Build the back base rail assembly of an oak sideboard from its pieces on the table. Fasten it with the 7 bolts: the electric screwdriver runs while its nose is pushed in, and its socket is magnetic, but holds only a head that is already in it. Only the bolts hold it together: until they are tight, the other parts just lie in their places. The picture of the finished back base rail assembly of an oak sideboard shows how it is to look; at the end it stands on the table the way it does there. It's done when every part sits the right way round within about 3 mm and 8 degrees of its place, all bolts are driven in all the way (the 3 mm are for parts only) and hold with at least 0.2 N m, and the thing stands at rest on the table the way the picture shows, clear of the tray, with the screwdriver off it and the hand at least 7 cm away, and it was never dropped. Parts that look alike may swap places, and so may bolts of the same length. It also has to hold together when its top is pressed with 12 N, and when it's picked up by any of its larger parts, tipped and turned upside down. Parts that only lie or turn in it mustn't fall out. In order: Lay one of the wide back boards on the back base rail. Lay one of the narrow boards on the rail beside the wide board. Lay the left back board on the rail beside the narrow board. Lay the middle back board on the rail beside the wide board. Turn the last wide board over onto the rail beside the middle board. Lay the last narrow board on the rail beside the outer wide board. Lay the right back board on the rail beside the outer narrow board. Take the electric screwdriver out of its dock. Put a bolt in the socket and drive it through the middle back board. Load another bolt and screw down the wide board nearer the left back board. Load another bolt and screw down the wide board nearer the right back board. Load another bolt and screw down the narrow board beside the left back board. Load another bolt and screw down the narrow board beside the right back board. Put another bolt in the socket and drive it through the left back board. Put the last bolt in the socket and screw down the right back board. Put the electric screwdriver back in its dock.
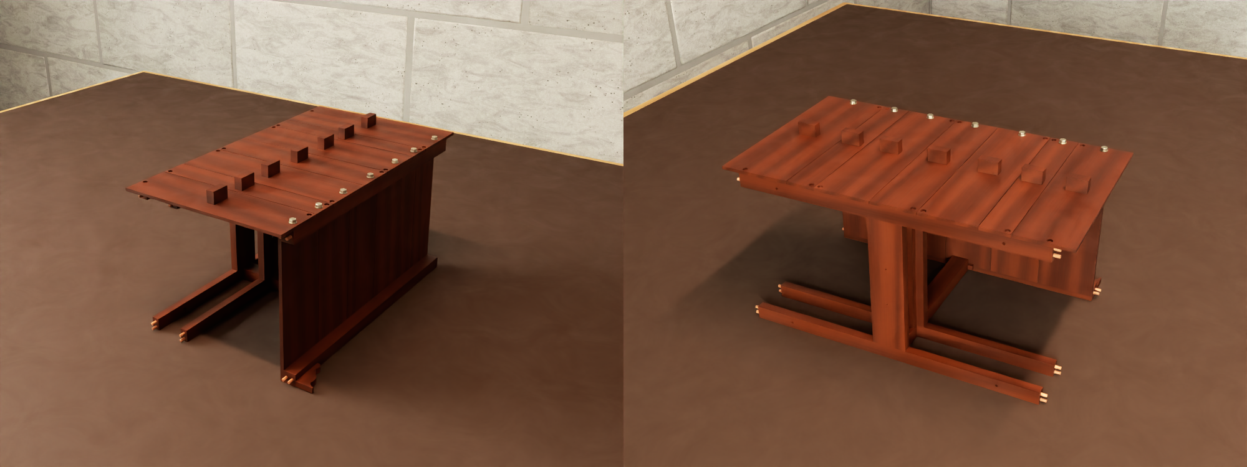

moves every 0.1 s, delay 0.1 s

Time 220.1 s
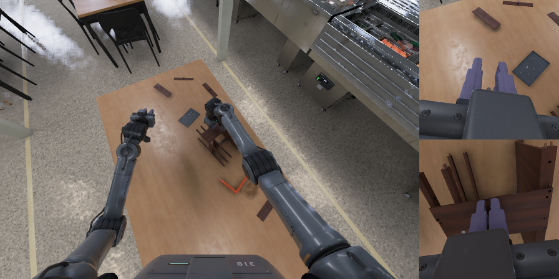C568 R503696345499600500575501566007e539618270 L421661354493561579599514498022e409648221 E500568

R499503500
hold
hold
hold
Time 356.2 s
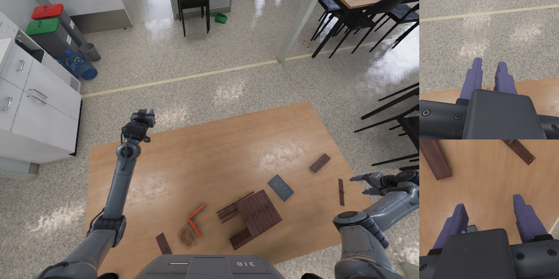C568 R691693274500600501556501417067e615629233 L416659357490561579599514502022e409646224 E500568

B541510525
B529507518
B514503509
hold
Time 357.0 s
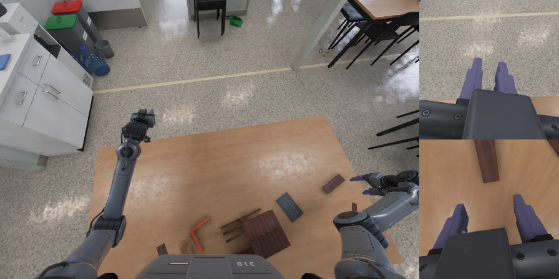C569 R694691264500600501554501416067e617627225 L421657354492561579599514500022e411644221 E500568

hold
hold
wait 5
R500502500 L500502500
R500506500e500506500 L500506500e500506500
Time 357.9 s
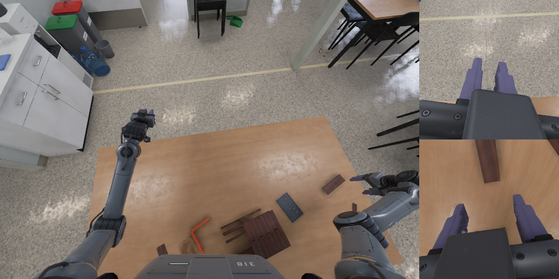C568 R694691264500600501554501416067e617627225 L421657354492561579599514500022e411644221 E500568

R500512500e500514500 L500512500e500513500
R500518500e500520500 L500518500e500520500
R500522500e500524500 L500522500e500524500
R500527500e500528500 L500527500e500528500
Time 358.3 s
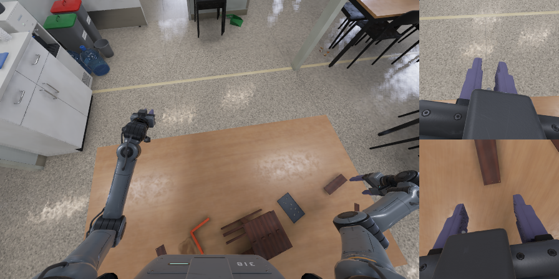C568 R693694264500600501553501415067e616629225 L421659355492561579599514499022e410646222 E500568

R500530500e500532500 L500530500e500532500
R500533500e501536500 L500533500e499536501
R501534500e503540499 L500534500e497541502
R501534500e504544498 L500534500e496546503
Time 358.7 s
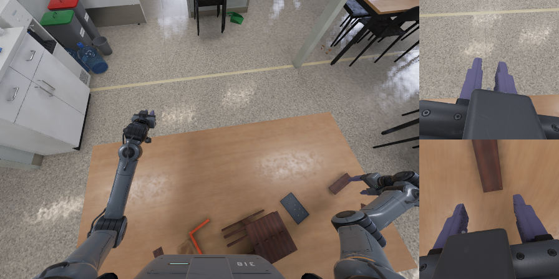C568 R694697263501600502554501416067e615631224 L421663354492561579599514499022e411647220 E500568

R500533501e505548497 L500533500e495549504
R500531501e506551497 L500531500e493552505
R501528501e507551496 L500528499e492552505
R502524501e508549496 L500523499e492551506
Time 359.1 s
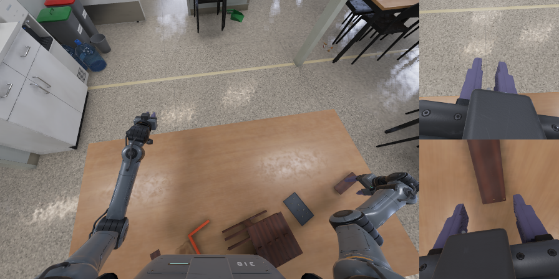C568 R695703262502600502553501415067e615632224 L422668354492561579599514499022e413649220 E500568

R502519500e508546496 L501518500e491548507
R502512501e508540496 L500512500e491541507
R502506501e508531497 L500506500e492533506
Re507521497 Le493523506
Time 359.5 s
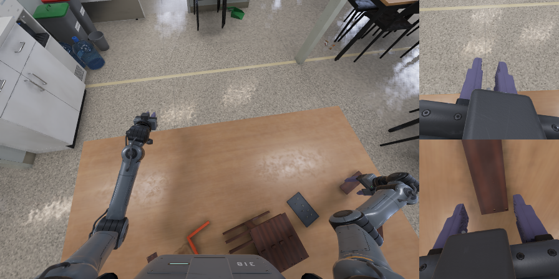C568 R694702266502600502554501416067e615633227 L420667354491561579599514500022e412649220 E500568

hold
hold
hold
hold
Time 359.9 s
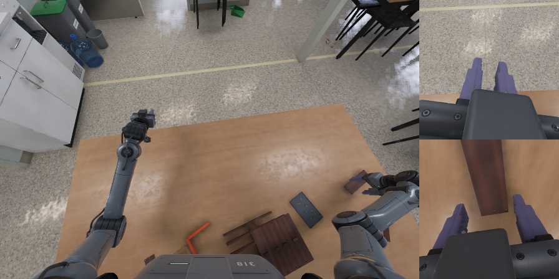C567 R694693264501600501553501415067e615629226 L421659356492561579599514499022e410645223 E500568

hold
hold
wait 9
R500501500
R500504500
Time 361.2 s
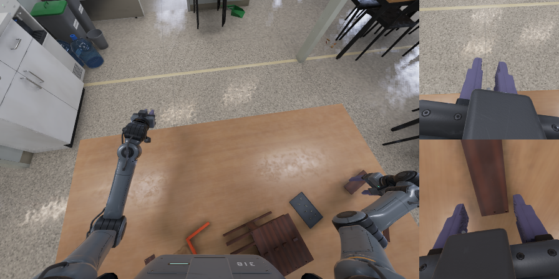C567 R694694264500600501553501415067e615629226 L422659356492561579599514499022e410646223 E500568

R500507499
R499510497
R499514497
R500517498500501500500
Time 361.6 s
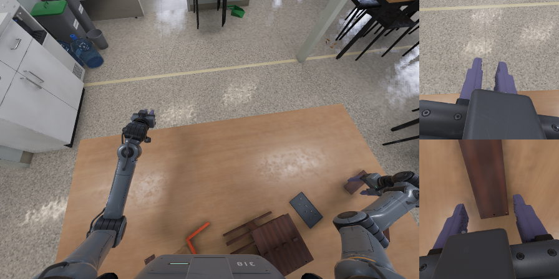C567 R694697263500600501553501415067e616629225 L422659356492561579599514499022e410646223 E500568

R501515498
R500512499
R500509499
R500506500
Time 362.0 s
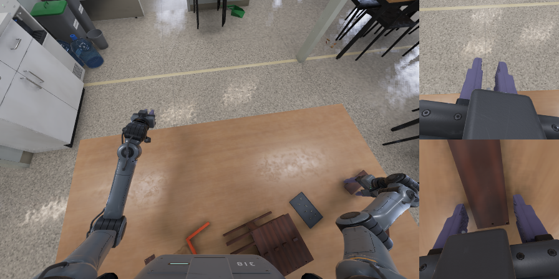C567 R694703263500600501552501415067e617627225 L422659356492561579599514499022e410646223 E500568

R500503500
hold
R500501500500500500460
R500501500500500500460
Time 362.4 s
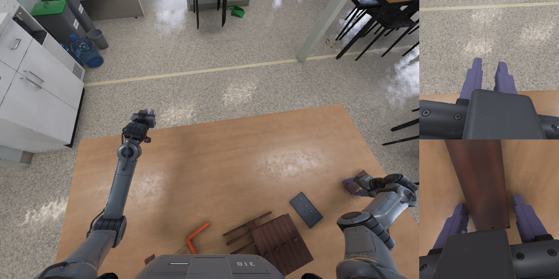C567 R694705263500600501552501415067e618627225 L422659356492561579599514499022e410646223 E500568

R500500500500500500460
R500500500500500500460
R500500500500500500490
R500500500500500500490
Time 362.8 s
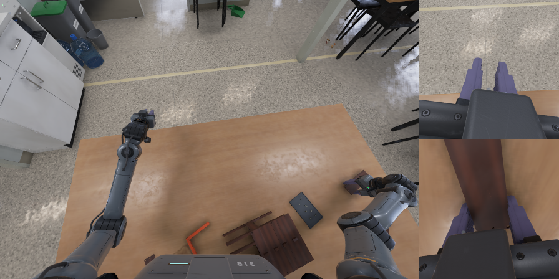C567 R694705263500600501552501415050e618627225 L421659356492561579599514499022e410646223 E500568

R500500500500500500490
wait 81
R500498500 L501500499
R500494500 L505500497502501499500
R500489500 L511501493504502497500
R500482501500499500500 L520501488506503494500
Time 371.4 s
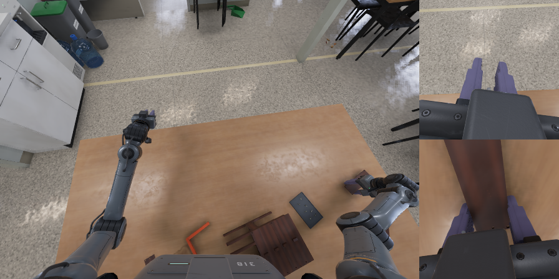C567 R694702263500600501552501415050e617628225 L424659355495559581599512498022e411646221 E500568

R501478503501498499500 L527501483508504492500
R502478509501495496500 L533501479510506490500
R503482515501492494500 L535503477509507488500
R504487519502489492500 L534504475507507487500
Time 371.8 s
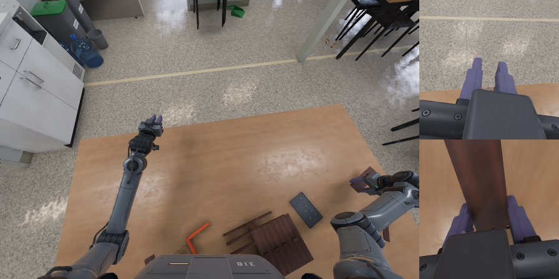C567 R694693266506600503559499419050e614630225 L438660346510548587600498490022e415648208 E500568

R505491523503486491500 L532506475504507486500
R505493523502485490500 L529509475501507486500
R505494524502485490500 L526511477499507485500
R503496525503485490500 L525511480497507484500
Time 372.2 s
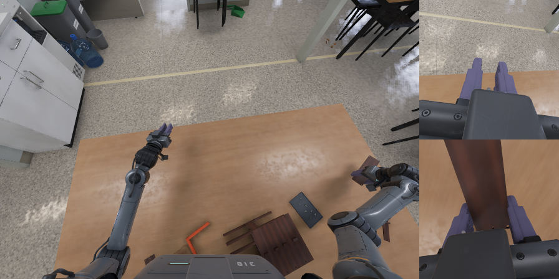C567 R696690276519598508574491434050e613631225 L451663335528541587595477480022e417648197 E500568

R502496526503486490500 L523511482495507485500
R500496527503485490500 L520511483493507486500
R500495526503485490500 L518511484492507486500
R499494526502485490500 L517510486492507486500
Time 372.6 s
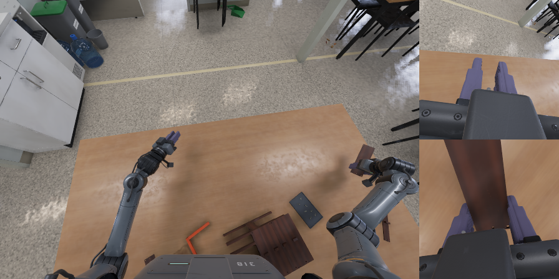C567 R696689286531593518585481451050e612632223 L461668327546541579585454475022e416648194 E500568

R498495527502485490500 L517508487492507486500
R497495528503485490500 L518507488491507487500
R495496527502485490500 L519506487490507487500
R494497527502485490500 L519505486490507487500
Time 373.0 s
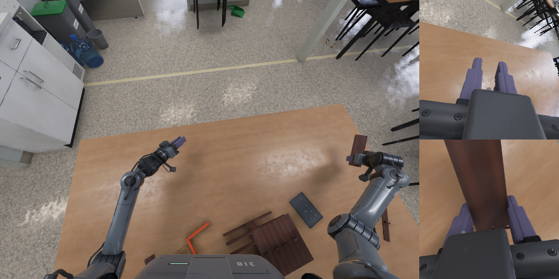C567 R695687298539587528590469471050e613632222 L469671321561540568571434475022e414648196 E500568

R493497527502485490500 L519505486490507487500
R491497527502486490500 L519504486490507488500
R489497528502486490500 L518504486489507488500
R488497527502485490500 L518504486489507488500
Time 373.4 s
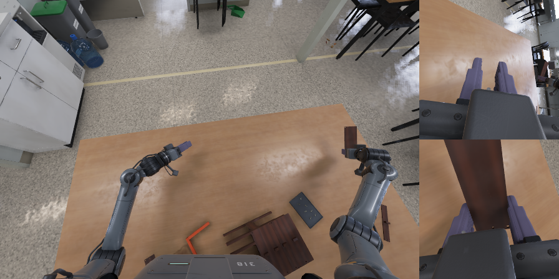C567 R691687309545580540589455490050e613632221 L477672314575537555555419480022e413648199 E500568

R488496526502485490500 L518502486489506489500
R487496526503485490500 L519502486489506489500
R485495526503485490500 L519502487488506489500
R484495524502485490500 L518501488488506489500
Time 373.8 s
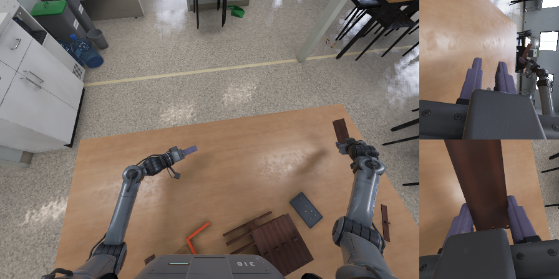C567 R686685320546572553581442508050e614632220 L485673308585532542538408491022e414648203 E500568

R483495524502486490500 L518500487488506489500
R482495524502486490500 L519500487488505490500
R480494524502485490500 L518499487487504490500
R479494524502485490500 L518498486486504490500
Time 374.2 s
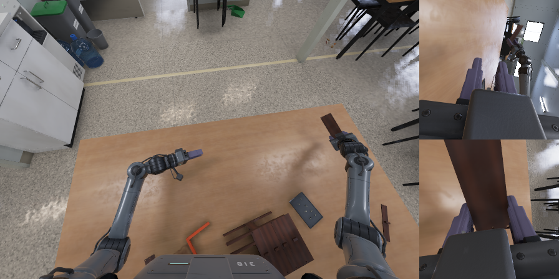C567 R679683330543563564568430523050e615631220 L493673302592524530523403507022e416649206 E500568

R478495523503486490500 L518497486486504490500
R476496523503486490500 L518498488487504491500
R474497523503486490500 L517498488487503492500
R473497523503486490500 L516497489488503493500
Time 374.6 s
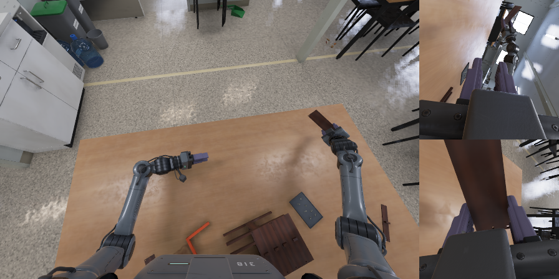C567 R670682339538555574552421532050e615631221 L500672297596517521512404524022e419650208 E500568

R472496521503485490500 L513497490490502494500e500500502
R470496520503485490500 L508497494493501496500
R469496519503486490500 L503499496496501498500e494499501
R469497518503486490500
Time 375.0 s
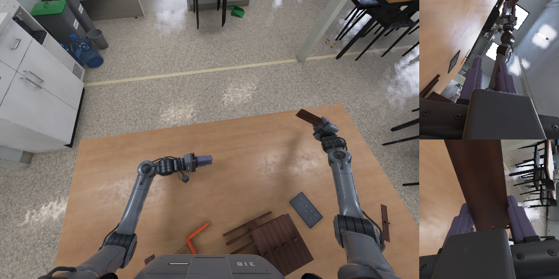C567 R658681348529547584531413538050e614631223 L504670294598512517505407537022e420650209 E500568

R469496518504485490500 L500500500500500499500
R469496517504485490500
R468496515504486490500 L500500500
R465496514504486490500
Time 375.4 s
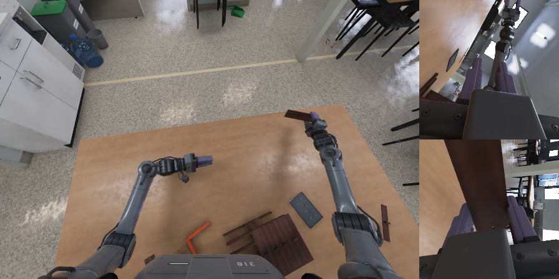C567 R644679357515537592506407537050e614630226 L505670293598511517504407537022e419650209 E500568

R462496512504485490500
R462495510504485490500
R462495508505485490500
R461496507505485491500
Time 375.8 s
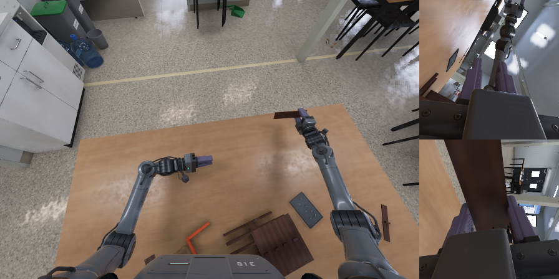C567 R628677362499530595484406529050e613630228 L504670293598511517504407537022e419650209 E500568

R460497505505485491500
R460496504506485491500
R460495503506485492500
R461495502506485492500
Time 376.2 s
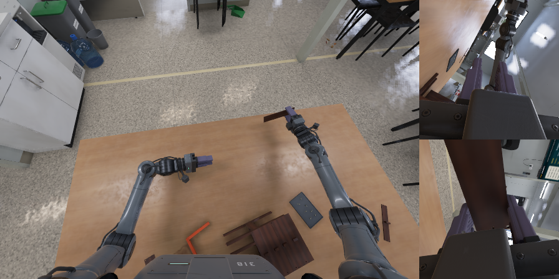C567 R614675364483524596468407517050e613630230 L504670293598511517504407537022e419650209 E500568

R462496501506486492500
R462497499506486492500
R461497497506485492500
R460496495507485493500
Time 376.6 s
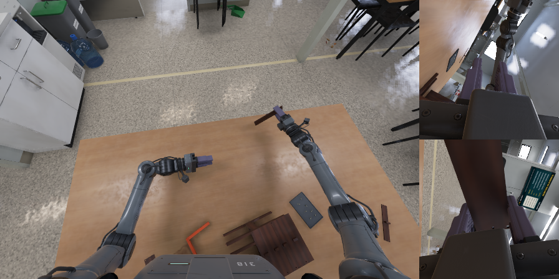C567 R597673365465519592454411501050e613629232 L504670293598511517504407537022e419650209 E500568

R460494493507485493500
R460496491507485493500
R461496489507485494500
R462495487507485494500
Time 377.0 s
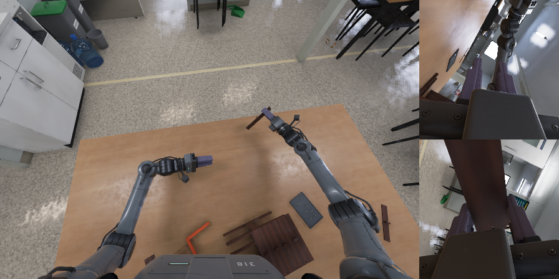C567 R578671362445513582447419478050e613627236 L504670293598511517504407537022e419650209 E500568

R464495485508485495500
R464496483508485495500
R463496481508484495500
R463495480508484496500e498498506
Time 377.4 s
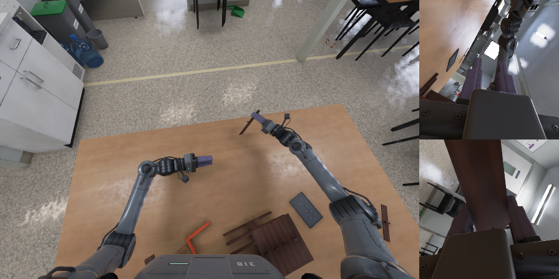C567 R561669356428510569448427456050e614625238 L504670293598511517504407537022e419650209 E500568

R465496480508484497500
R465496478508484498500
R466496476509484498500
R467498473509484498500
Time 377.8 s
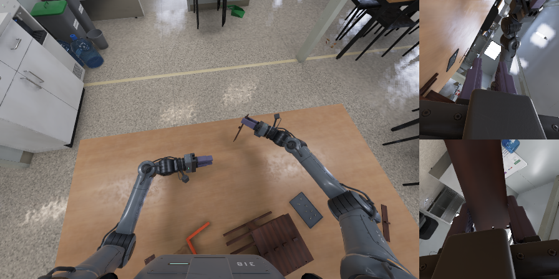C567 R546667347414505551458436435050e613624241 L504670293598511517504407537022e419650209 E500568

R469498471508484499500
R471497471508484500500
R473496470508484501500
R475495468508484502500
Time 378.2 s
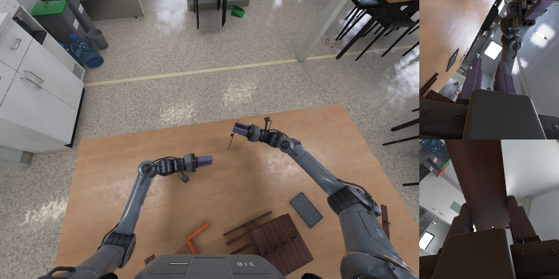C567 R532666335405500530475446420050e612622245 L504670293598511517504407537022e419650209 E500568

R477495465508484502500
R478494464508484503500
R480494464508485504500
R482495463507485505500
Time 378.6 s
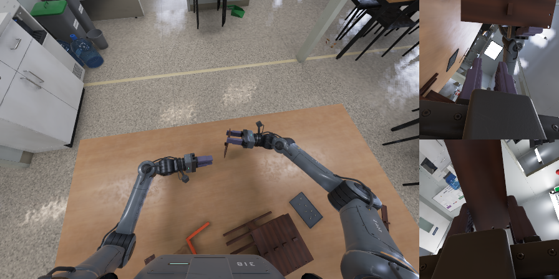C567 R523663322401495509494454411050e612620248 L504670293598511517504407537022e419650209 E500568

R485494463506485506500
R489494466506486506500
R492495473505489505500
R494497481503492503500
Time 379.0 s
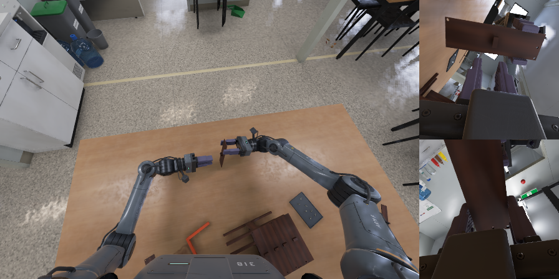C567 R516661306402486486518465408050e611618252 L504670293598511517504407537022e419650209 E500568

R496499487501495502500
hold
hold
hold
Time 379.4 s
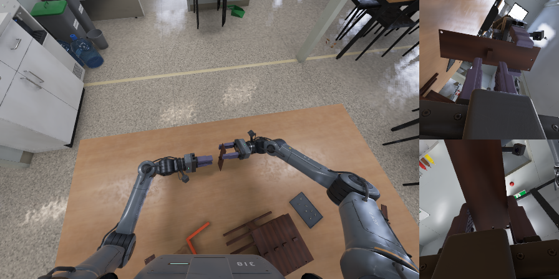C567 R515660303403484481523466409050e611618253 L504670293598511517504407537022e419650209 E500568

R500500500
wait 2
R500499500 L500499500
R500495500 L500495500e499495500
R500490500e499490501 L500490500e499489500
R500485501e498485501 L500485500e500484500
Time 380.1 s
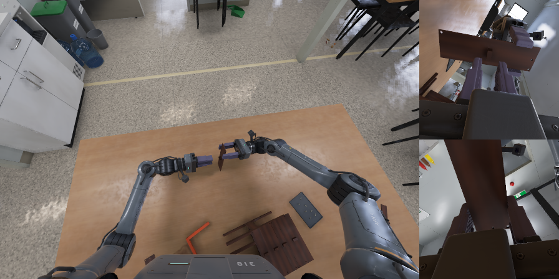C567 R515660303403484482523466409050e611617253 L504670293598511517504407537022e419649209 E500568

R500480500e499480501 L500481500e500480500
R500476500e500475501 L500476500e500476500
R500472500e499471501 L500472500e500471500
R500469500e498468501 L500469500e500467500
